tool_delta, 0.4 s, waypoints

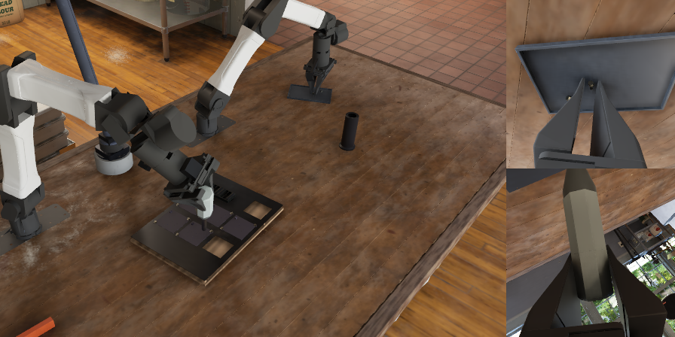R -72 690 806, 70 72 3, 39 -42 82, 34. L 240 866 1602, 6 99 12, -88 0 47, 14. Camera 883, 2 60 80, 100 -4 0

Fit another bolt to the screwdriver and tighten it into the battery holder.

R500500500500500500490 L501501499500501499500
